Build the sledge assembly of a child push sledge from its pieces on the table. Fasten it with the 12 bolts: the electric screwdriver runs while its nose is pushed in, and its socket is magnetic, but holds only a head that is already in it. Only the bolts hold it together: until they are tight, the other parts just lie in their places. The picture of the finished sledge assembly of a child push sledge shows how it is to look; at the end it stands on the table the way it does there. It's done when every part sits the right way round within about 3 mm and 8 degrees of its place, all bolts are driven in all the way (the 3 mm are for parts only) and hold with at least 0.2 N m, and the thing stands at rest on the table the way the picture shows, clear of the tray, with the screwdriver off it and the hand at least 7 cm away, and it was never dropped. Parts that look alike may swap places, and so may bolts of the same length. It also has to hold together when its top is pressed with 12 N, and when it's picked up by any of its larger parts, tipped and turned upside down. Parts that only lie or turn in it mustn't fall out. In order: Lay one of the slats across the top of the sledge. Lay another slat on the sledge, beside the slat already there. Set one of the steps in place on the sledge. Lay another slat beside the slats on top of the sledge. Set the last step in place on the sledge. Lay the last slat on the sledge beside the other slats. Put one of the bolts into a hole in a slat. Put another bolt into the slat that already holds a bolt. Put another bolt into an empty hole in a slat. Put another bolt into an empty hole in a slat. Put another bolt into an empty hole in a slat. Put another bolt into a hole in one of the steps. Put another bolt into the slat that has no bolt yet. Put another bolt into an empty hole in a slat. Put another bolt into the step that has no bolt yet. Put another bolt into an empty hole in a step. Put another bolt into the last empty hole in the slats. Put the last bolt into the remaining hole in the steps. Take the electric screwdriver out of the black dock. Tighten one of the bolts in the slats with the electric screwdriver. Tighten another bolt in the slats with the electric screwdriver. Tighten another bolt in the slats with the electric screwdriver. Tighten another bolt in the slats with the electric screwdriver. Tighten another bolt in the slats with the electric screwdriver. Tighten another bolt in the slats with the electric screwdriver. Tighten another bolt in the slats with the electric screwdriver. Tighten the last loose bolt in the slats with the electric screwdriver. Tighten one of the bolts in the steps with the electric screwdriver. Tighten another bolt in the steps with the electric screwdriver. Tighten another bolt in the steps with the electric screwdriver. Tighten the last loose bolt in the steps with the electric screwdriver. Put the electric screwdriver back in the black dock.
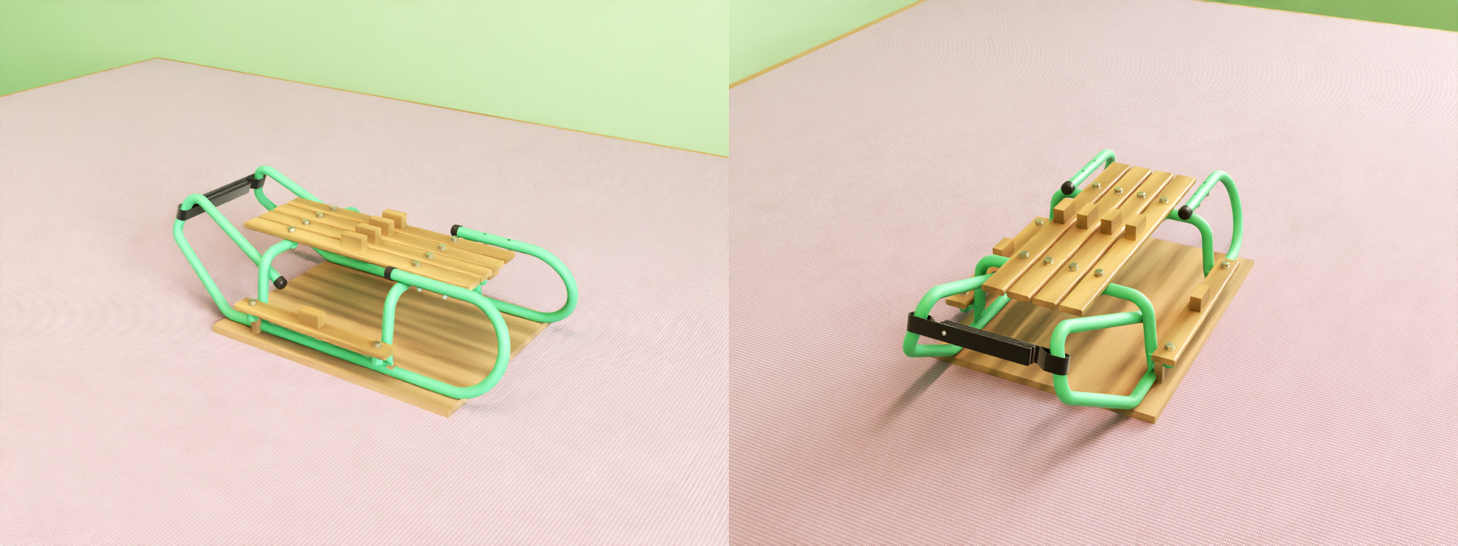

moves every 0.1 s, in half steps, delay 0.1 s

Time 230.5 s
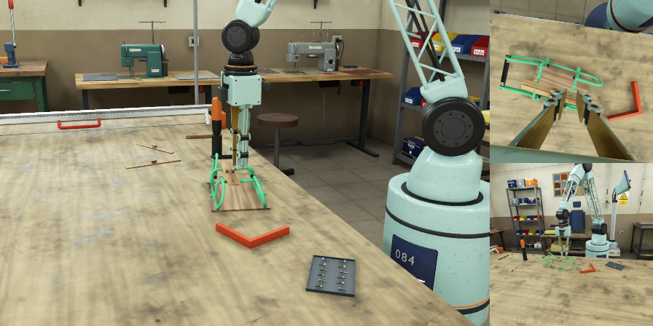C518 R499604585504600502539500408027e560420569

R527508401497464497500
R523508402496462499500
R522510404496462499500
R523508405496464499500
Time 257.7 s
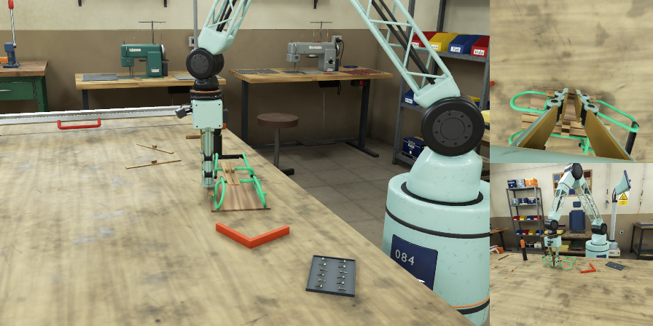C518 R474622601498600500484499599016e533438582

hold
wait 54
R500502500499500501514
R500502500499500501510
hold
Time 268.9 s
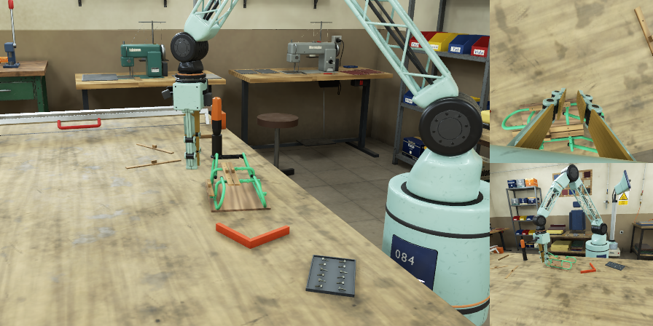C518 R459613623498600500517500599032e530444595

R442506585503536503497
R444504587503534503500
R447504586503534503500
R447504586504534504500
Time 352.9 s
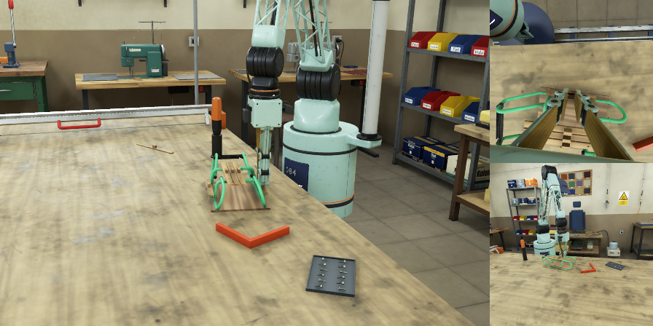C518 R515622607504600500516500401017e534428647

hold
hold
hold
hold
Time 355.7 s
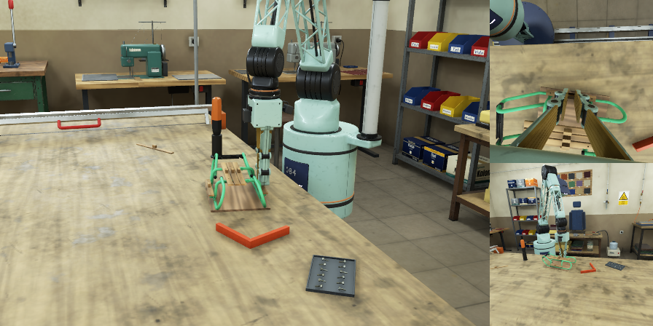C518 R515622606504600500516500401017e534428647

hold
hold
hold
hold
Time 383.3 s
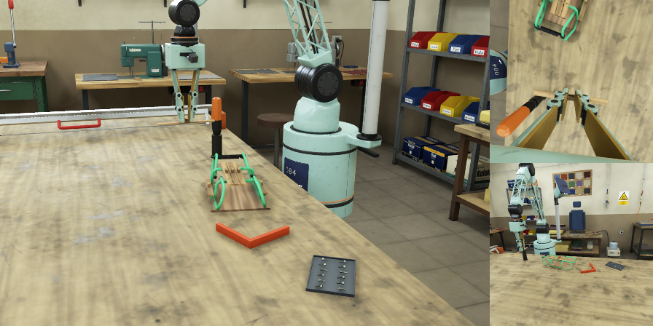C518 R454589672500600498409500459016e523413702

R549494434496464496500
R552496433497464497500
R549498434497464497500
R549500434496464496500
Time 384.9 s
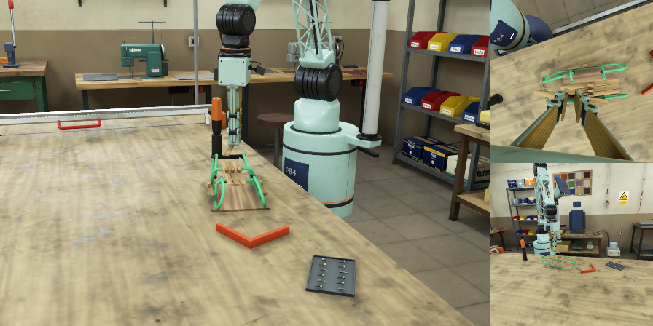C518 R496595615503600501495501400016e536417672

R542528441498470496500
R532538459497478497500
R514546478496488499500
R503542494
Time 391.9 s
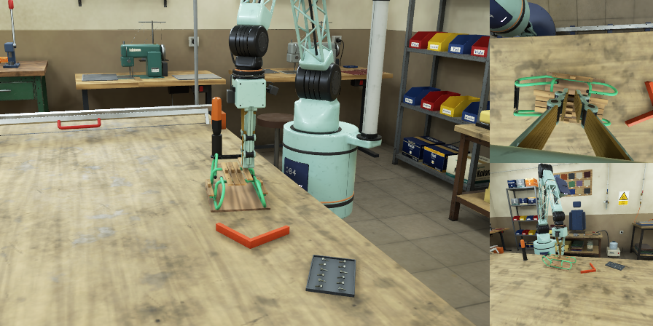C518 R504608604504600501516500401016e533423658

R499518499
R500512500
R500508500
hold
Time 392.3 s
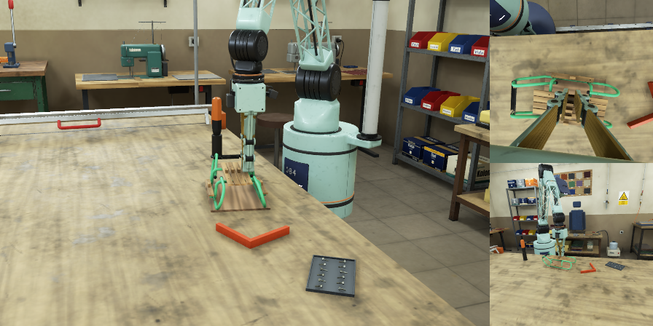C518 R504611604504600501516500401016e532425655

hold
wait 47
R500500500500500500514
R500500500500500500510
hold
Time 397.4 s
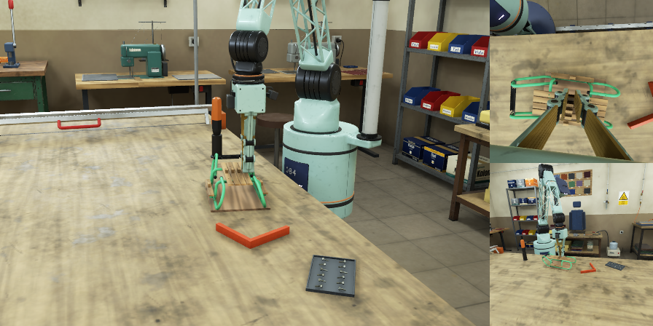C518 R504611604504600501516500401017e532425656

hold
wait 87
R501498499
R501486496
R502472489
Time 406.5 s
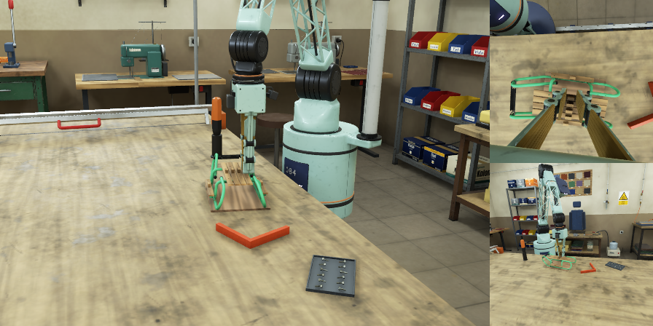C518 R504610604504600501516500401027e533424656

R508462470500502500500
R517458445499504501500
R524460425500506503500
R528466412500508503500
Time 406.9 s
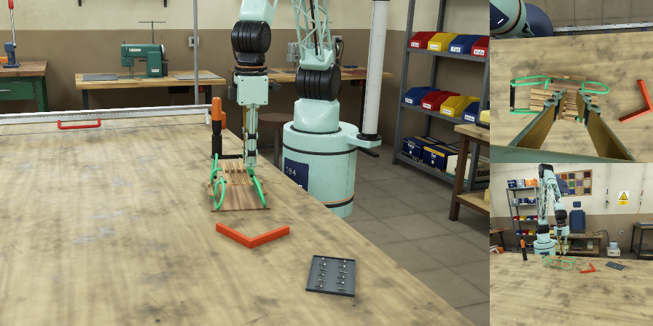C518 R505603597503600500514500401027e537422658

R527470404500508503500
R527468404500508503500
R526470402497506503500
R524474404497506503500
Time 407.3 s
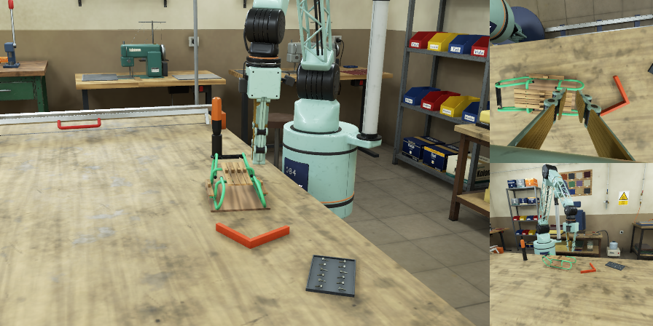C518 R512595575500600502507502400027e544425649

R523480402497508503500
R524488401496508502503
R526498399495506503503
R526504399496506504497
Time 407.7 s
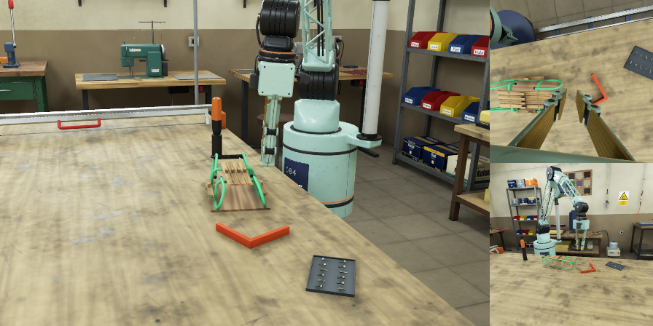C518 R517590553497600502502502400027e547431638

R529512399496508504500
R529518402496508504495
R529522405496506504505
R526530405496506504490
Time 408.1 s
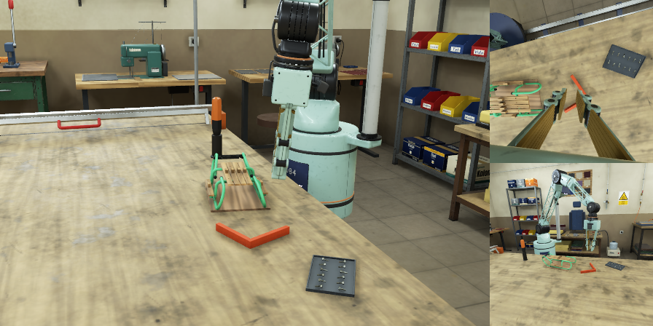C518 R523592535494600502497502400027e550439626

R526536405496506504497
R525542407496508504495
R525548407495506503500
R525552409495506503497
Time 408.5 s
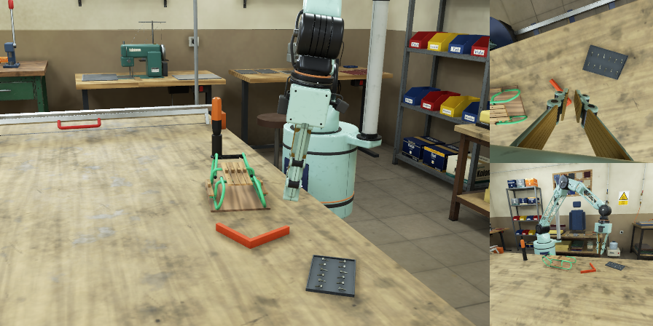C518 R529599514491600503491502400017e554452610

R523554411496506504500
R524552414496506504500
R521550420496506504500
R520546427495504503496
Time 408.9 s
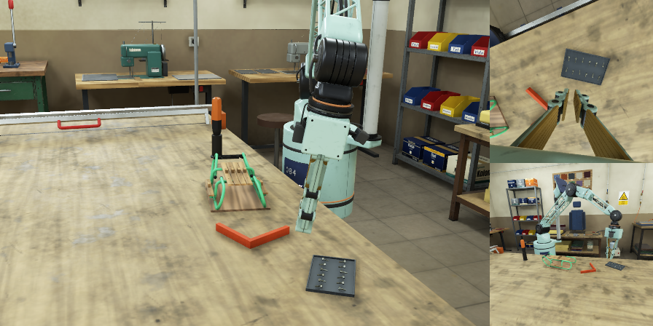C518 R535611493488599504485503401015e558474591

R517542440495502503500
R509538457496502502500
R503530476
R499522489
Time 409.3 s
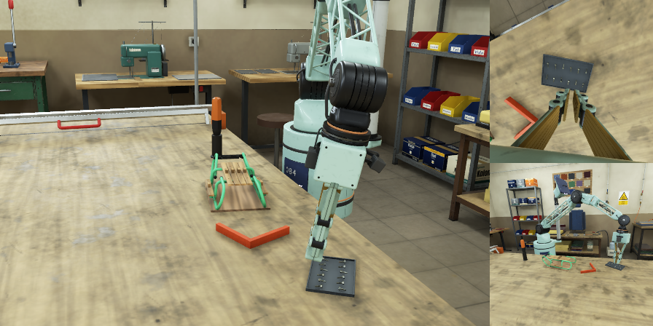C518 R538619481487599504483502402011e560486583

hold
hold
R500500500497500500500
R499500499
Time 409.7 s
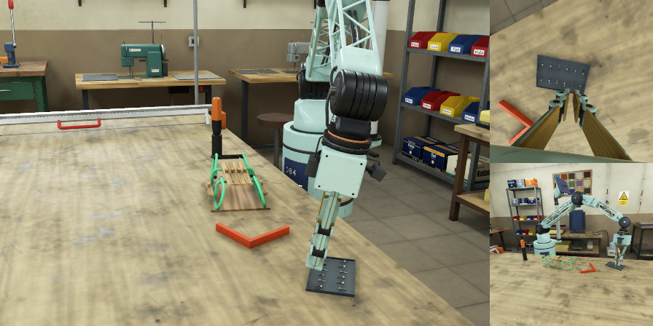C518 R538621480487599503483501401011e560486583

hold
hold
hold
hold
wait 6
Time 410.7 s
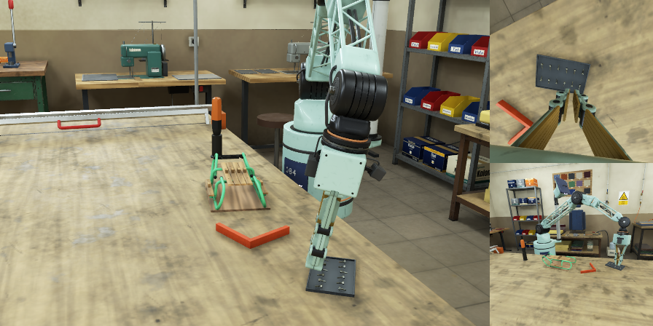C518 R538621480487599502483500401011e560485583

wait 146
R500508500
R501518501
R503526500500502500500
R503526500
R501524499
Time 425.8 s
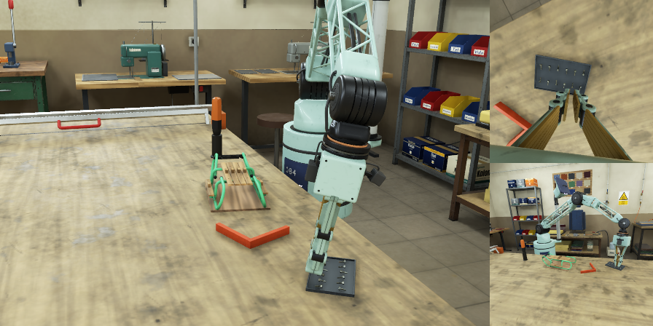C518 R538625480487599503482500402011e560488582

R500520500
R500514500
R500510500499500501489
hold
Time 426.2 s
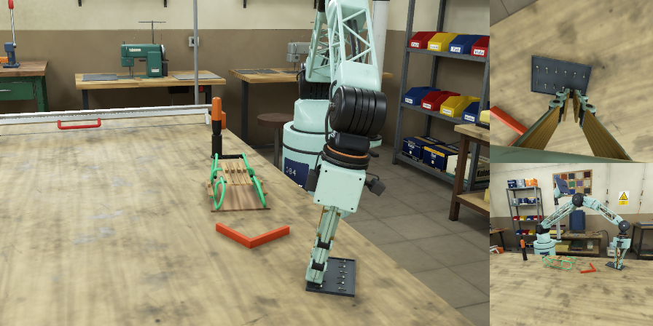C518 R538629480486599503482500402011e560489581

R501502501
hold
R500502500
hold
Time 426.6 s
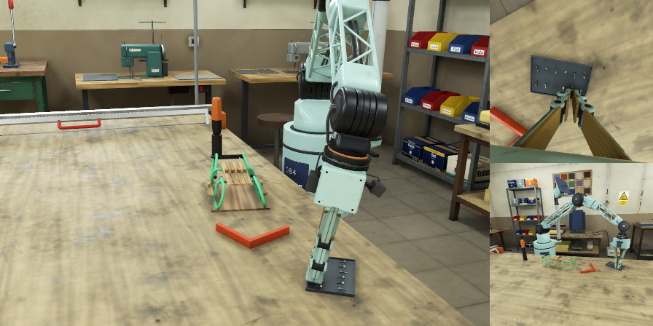C518 R538629480486599502482500402006e560489581

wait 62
R500500500
R500486500
R499470504501502501500
R494450519503512505500
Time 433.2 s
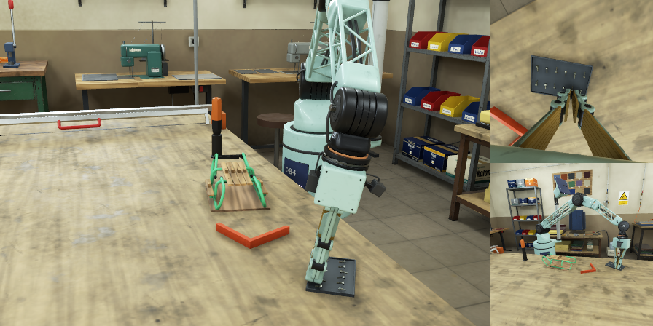C518 R538627480486599502482499402006e560487582

R489444533505522510500
R484450545505528512500
R480464552508532515500
R479472556511534515500
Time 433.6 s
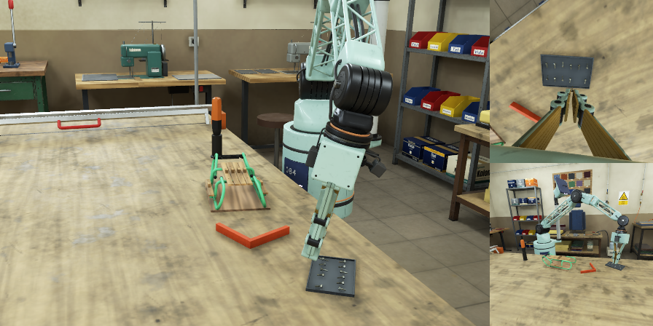C518 R535617488480598506466499406006e562479587

R479472559511534515500
R478474558514534515500
R480472555514534515500
R480470555515534513500
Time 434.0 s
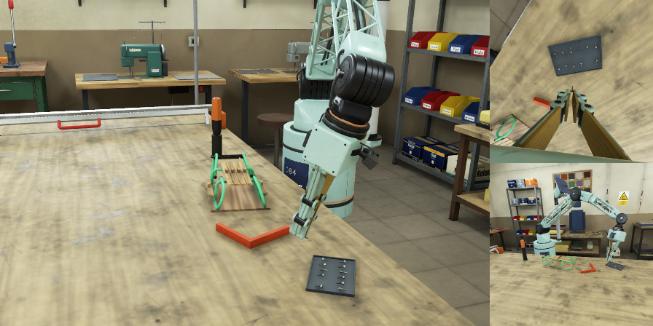C518 R531611499474595516446499416006e562477589

R480470558515534513500
R480472558516534512500
R483472558518536510500
R482472556518536510500
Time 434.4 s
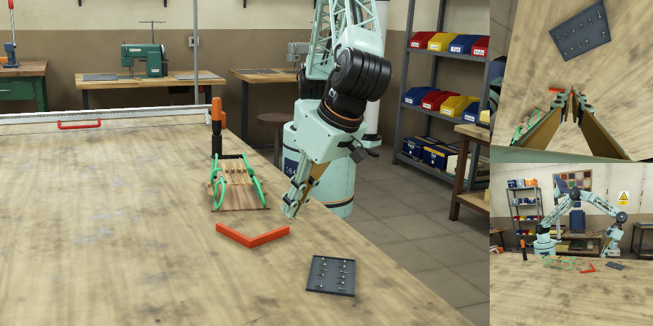C518 R527604512471590532425499434006e560476589

R480474555519534509500
R478474555519534509500
R478476555520536507500
R479476556519536506500
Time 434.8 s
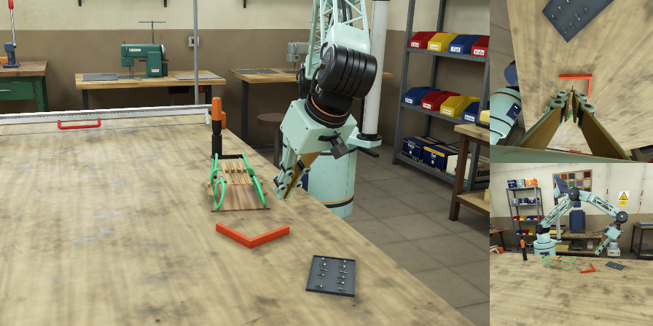C518 R522598524475584548411499455006e555478588

R479480556520534505500
R480480558520534505500
R482486556520536502500
R480488558520536502500
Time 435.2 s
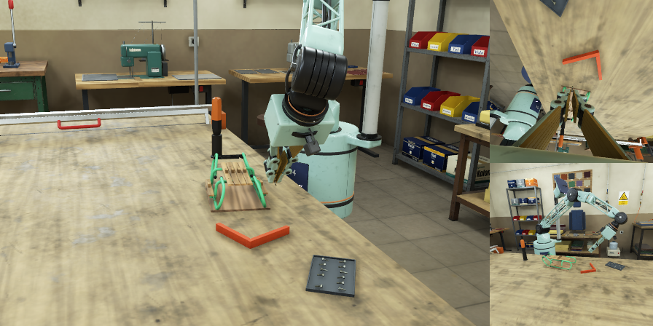C518 R519594534484578560403499475006e549479588

R480490555520536499500
R482490553520536499500
R480492555520536499500
R480494555520534496500
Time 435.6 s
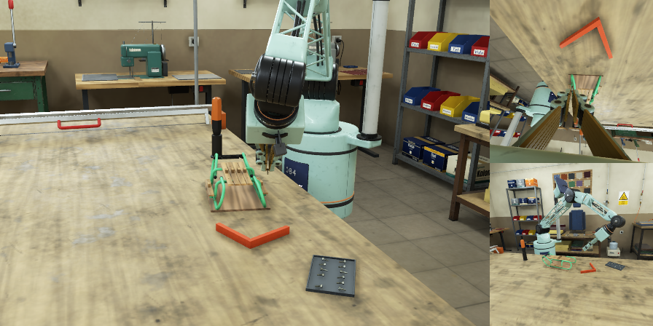C518 R514591548503569572400499504006e536482589

R480496555518534495500
R480500555518536495500
R480502555518536495500
R482504553518536492500
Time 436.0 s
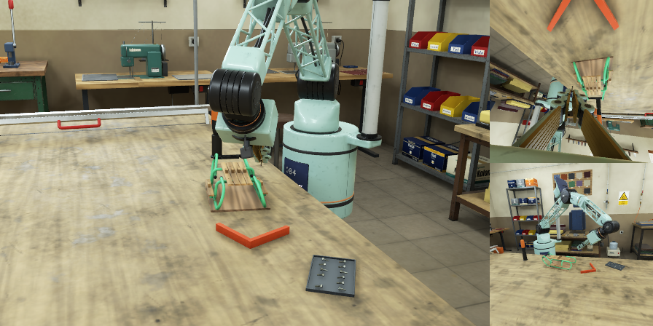C518 R510590560523560577404499529006e522484592

R482504553516536491500
R480506555515534492500
R480508555514534491500
R480510555514536491500
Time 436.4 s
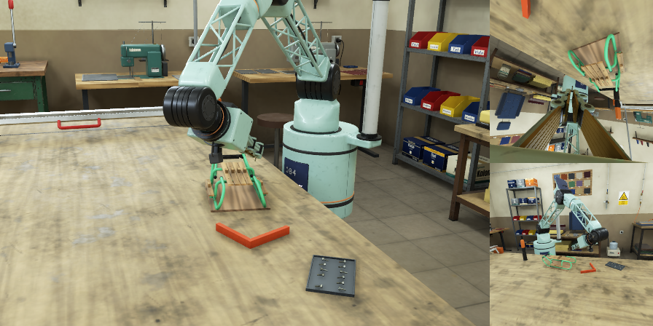C518 R507591570542550575413499549006e511485596

R479514554512536489500
R479516554512534489500
R477516552511534488500
R477514552511534488500
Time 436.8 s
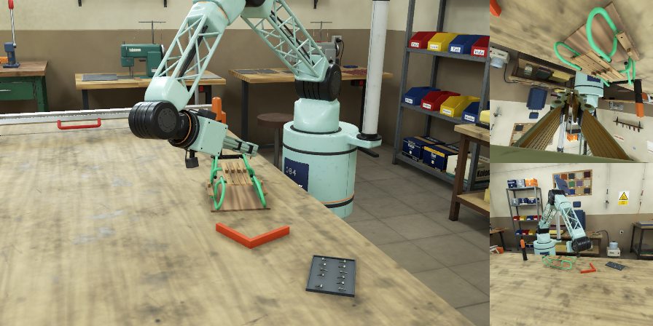C518 R502594583566538564431499572006e492487606

R478514555509536487500
R478514555509536487500
R478514555508534485500
R480516555506534487500
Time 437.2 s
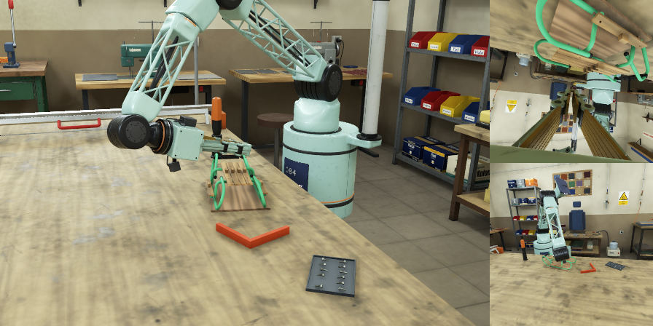C518 R498597593582528549449499586006e479489614

R482514553506534487500
R480514552506532487500
R479514551504532487500
R480514549504530487500
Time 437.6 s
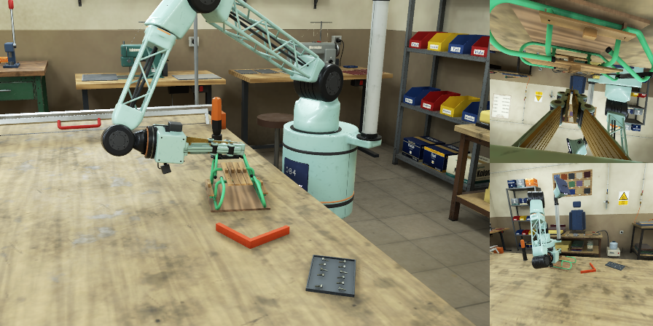C518 R494600605595516527472499596006e463492627

R484516545502528489500
R486518536501522490500
R490518529501516493500
R494518516500508497500
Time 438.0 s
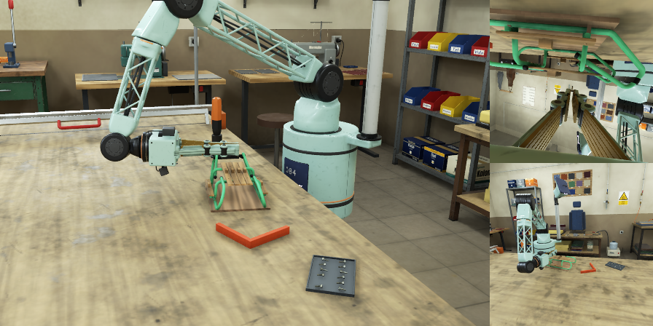C518 R490604615600506506494499600006e450496641

R496516507500504500500
R499510501
hold
R500500500
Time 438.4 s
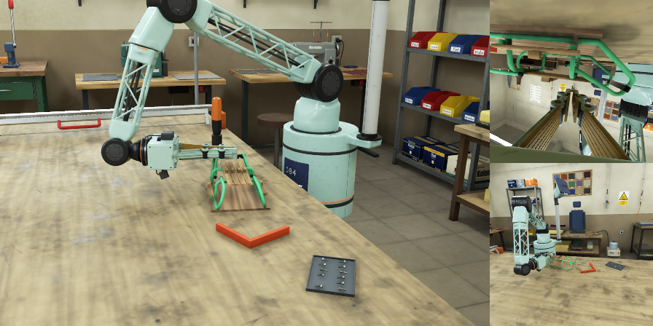C518 R490607617600504501499499600006e446499644

hold
hold
hold
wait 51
R500504500
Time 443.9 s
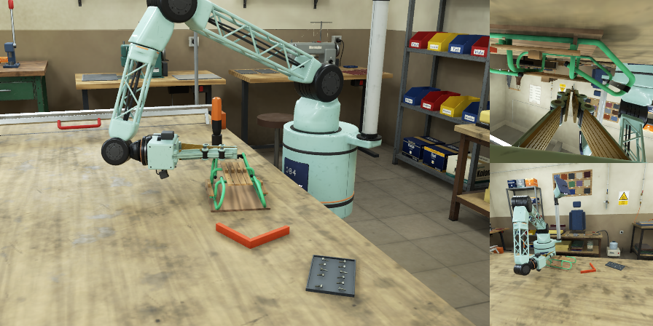C518 R489607617600504501499499600006e446498644

R500512503
R499518504
R499516504
R500512503
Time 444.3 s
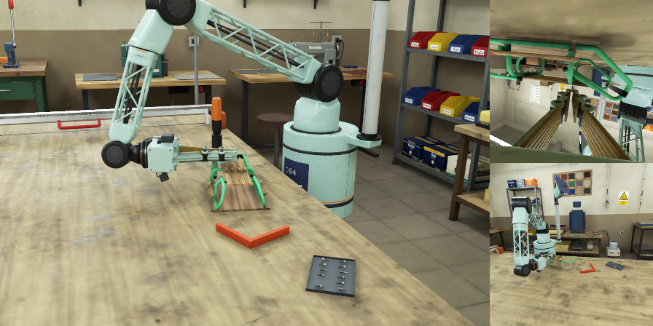C518 R489610618600504501499499600006e445500644

hold
hold
hold
hold
